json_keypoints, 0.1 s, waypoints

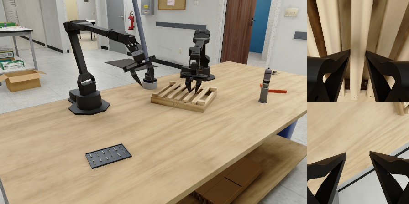R 403 -339 197, 40 15 -91, 39 86 32, 46. L 357 30 59, 0 0 -100, -92 -39 0, 28. Camera 1199 -961 512, -71 59 -37, 64 77 0
{"right": {"points": [355.4, -357.7, 305.9, 389.8, -367.7, 186.7, 415.9, -310.6, 207.8]}, "left": {"points": [357.5, 29.8, 179.0, 335.2, 20.7, 59.0, 379.6, 39.7, 59.0]}}

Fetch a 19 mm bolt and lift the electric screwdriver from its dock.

{"right": {"points": [356.1, -357.7, 306.2, 389.1, -369.0, 186.3, 416.5, -309.3, 208.2]}, "left": {"points": [357.4, 30.1, 179.0, 339.6, 22.6, 59.0, 375.2, 37.8, 59.0]}}
